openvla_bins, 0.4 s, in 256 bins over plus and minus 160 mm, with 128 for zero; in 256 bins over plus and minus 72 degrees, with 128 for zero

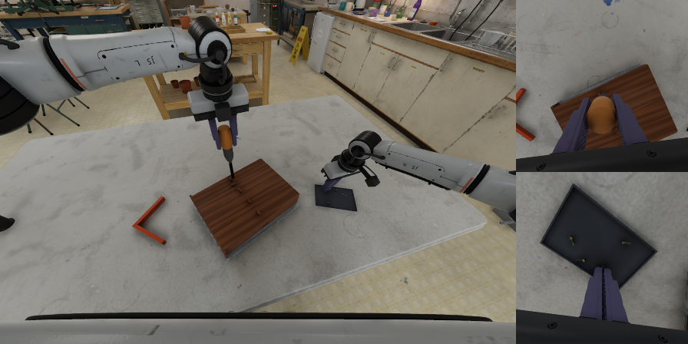R 272 60 682, -5 51 86, -95 25 -20, 2. L -96 -89 520, -5 51 86, 94 -27 22, 37. Base. Head 0 50. Camera 577, 0 -64 -77

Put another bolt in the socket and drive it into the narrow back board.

128 128 128 128 128 128 0 127 127 130 128 128 128 53 128 128 128 128 128
